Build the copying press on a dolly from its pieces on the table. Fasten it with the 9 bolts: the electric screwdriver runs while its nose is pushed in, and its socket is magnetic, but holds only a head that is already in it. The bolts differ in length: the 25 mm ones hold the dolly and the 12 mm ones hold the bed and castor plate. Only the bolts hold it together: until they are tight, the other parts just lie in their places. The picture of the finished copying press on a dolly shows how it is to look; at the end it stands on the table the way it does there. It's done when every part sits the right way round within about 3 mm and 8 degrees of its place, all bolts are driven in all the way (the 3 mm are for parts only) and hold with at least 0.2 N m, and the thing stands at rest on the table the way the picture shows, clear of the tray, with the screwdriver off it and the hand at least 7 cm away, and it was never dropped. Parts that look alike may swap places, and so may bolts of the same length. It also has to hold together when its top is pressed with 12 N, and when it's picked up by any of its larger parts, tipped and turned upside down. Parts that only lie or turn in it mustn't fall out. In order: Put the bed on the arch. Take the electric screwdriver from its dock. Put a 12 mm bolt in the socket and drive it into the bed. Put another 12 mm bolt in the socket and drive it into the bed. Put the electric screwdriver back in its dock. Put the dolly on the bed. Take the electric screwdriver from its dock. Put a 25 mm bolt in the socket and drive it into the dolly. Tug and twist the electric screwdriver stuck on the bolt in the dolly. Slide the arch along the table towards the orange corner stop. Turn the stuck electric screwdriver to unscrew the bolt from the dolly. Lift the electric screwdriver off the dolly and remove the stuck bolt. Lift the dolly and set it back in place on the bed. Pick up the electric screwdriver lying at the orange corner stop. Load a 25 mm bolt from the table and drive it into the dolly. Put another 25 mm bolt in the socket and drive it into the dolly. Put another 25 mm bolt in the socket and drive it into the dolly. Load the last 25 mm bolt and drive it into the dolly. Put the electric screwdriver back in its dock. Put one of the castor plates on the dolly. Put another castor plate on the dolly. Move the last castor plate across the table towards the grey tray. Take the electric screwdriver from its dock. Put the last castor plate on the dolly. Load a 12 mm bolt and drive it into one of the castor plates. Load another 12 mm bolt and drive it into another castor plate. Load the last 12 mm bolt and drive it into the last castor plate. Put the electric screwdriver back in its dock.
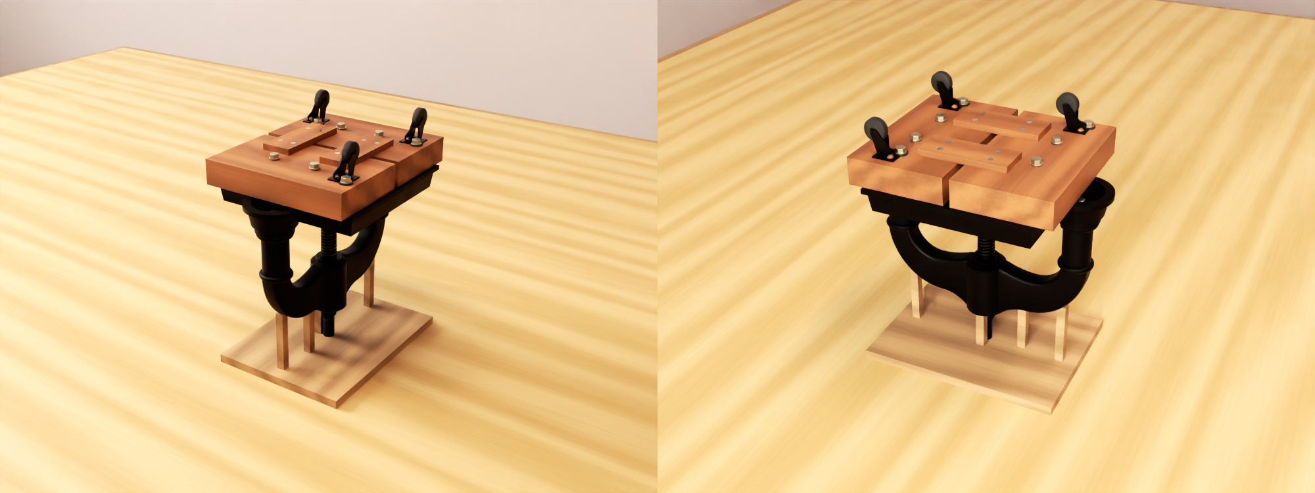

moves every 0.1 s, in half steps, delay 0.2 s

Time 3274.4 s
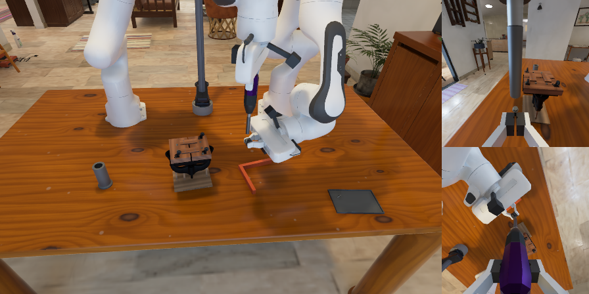C539 R521569405501600500466500406032e438514492 L521617404406508468468500595002e571508479

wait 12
R500502500
R500506500
R500510500
R499514499
R499516499
R500516500
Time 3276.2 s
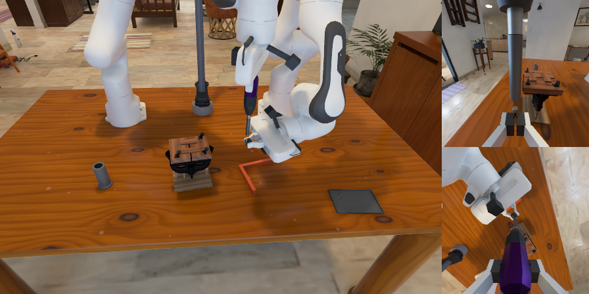C539 R521571405501600500466501406032e438514492 L521617404406508468468500595002e571508479

R499512501
R499508501
R500506500 L500498500
R500508500
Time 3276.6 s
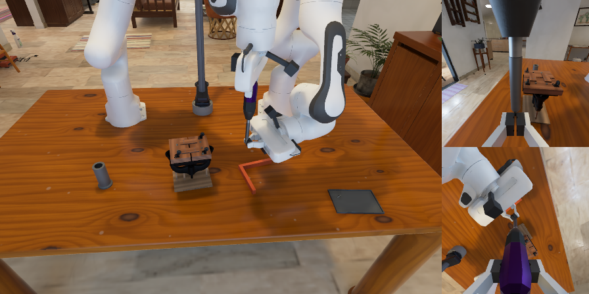C539 R521575405501600500466500406032e439514492 L521617404406508468468500595002e571508479

R500508500
R500508500
R500508500
R500508500
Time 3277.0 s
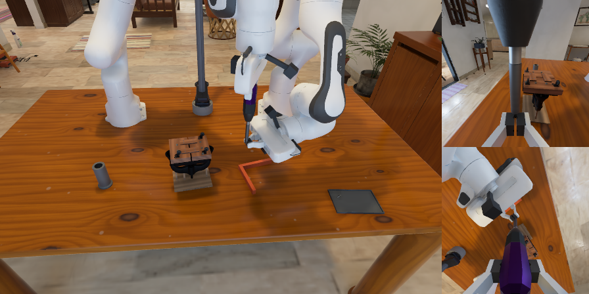C539 R521576404501600500466500406032e439514492 L521617404406508468468500595003e571508479

hold
hold
R500500500
R500496500
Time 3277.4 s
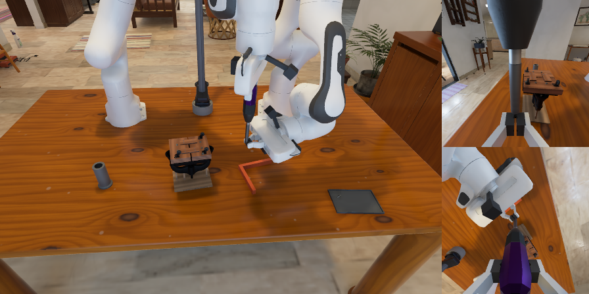C539 R521576404501600500467500406032e439514492 L521617404406508468468500595003e571508479

R500496500
hold
hold
hold
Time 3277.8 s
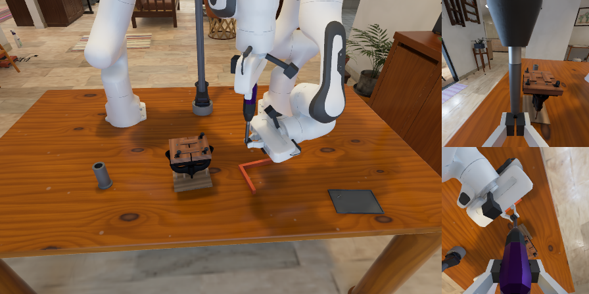C539 R521576404501600500466500406032e439514492 L521617404406508468468500595002e571508479

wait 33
L500500500500500500515
L500500500500500500513
R500498500
hold
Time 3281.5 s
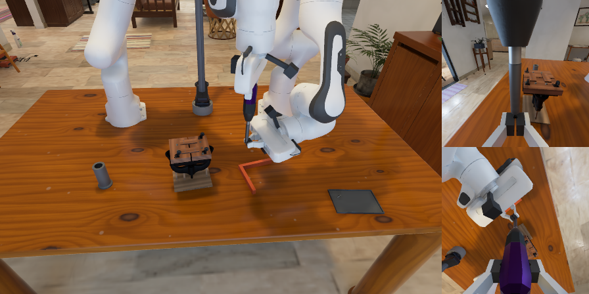C539 R521576404501600500466500406032e439514492 L521617404406508468468500595009e571508479

hold
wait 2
R500494500 L504502501
R500490500 L510504504
R493482501 L517504506499500499500
